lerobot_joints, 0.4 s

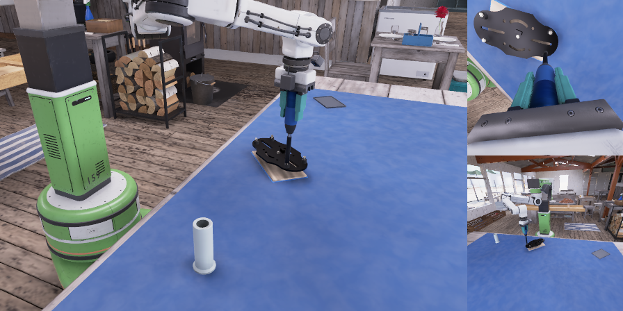R joints 51 103 -102 104 -79 75 -26, 771 1 205, -1 0 -100, 97 -24 -1, 34. Torso joints 387. Base. Camera 1021 -912 557, -37 81 -46, 91 42 0
{"j1.pos": 51.3, "j2.pos": 103.4, "j3.pos": -102.1, "j4.pos": 103.6, "j5.pos": -79.3, "j6.pos": 75.4, "j7.pos": -26.3, "grip.pos": 37, "t1.pos": 386.7, "forward.pos": 0.0, "left.pos": 0.0, "turn_left.pos": 0.0}

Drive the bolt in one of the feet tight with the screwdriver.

{"j1.pos": 51.3, "j2.pos": 103.1, "j3.pos": -102.3, "j4.pos": 103.7, "j5.pos": -79.6, "j6.pos": 75.2, "j7.pos": -26.2, "grip.pos": 0, "t1.pos": 386.5, "forward.pos": 0.0, "left.pos": 0.0, "turn_left.pos": 0.0}
